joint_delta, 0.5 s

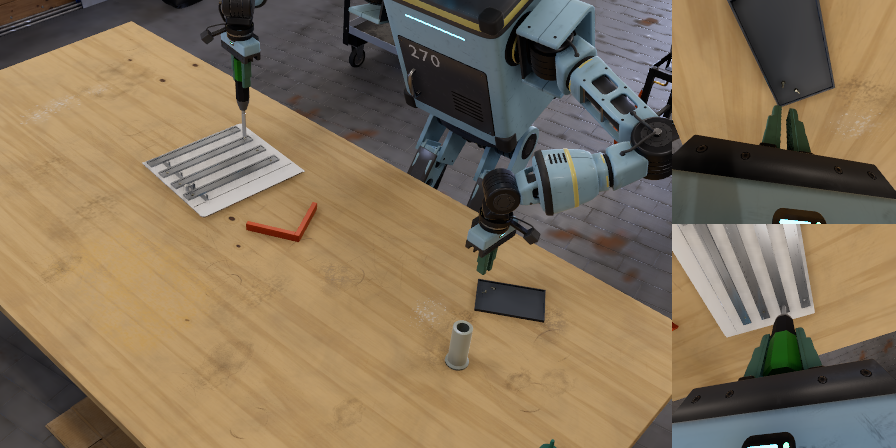R joints 124 84 -103 122 90 -87 48, 381 -414 956, 0 0 -100, -18 -98 0, 33. L joints 88 74 -89 119 -107 73 133, 383 362 818, -1 -2 -100, 100 -8 0, 9. Torso joints 437. Base. Camera 1605 1013 2036, -58 -51 -64, -68 73 3

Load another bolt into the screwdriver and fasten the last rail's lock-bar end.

R500499500500500500501467 L491501461474471464546501 T501 B500500500
